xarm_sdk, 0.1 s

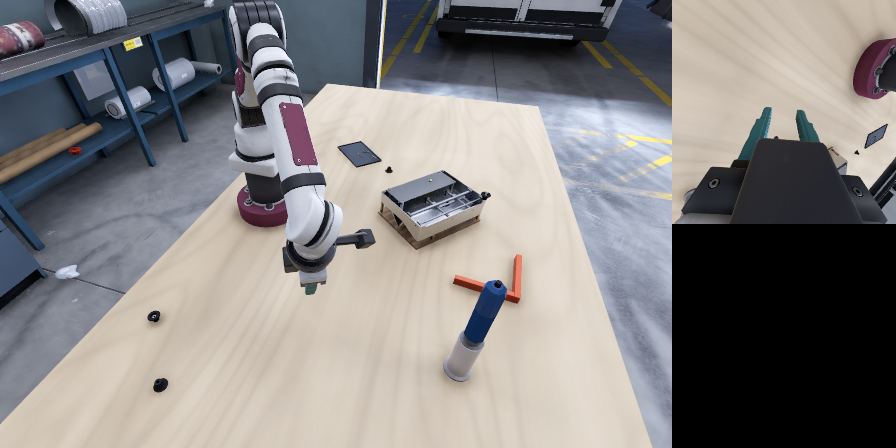R 231 -285 108, -22 35 -91, -41 81 42, 36. Camera 400 -648 591, -23 71 -66, 95 30 0
arm.set_servo_cartesian([230.7, -285.3, 107.9, 155.4, -1.7, -152.1])
arm.set_gripper_position(383)

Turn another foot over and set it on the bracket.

arm.set_servo_cartesian([195.2, -328.2, 102.8, 158.4, -11.7, -154.9])
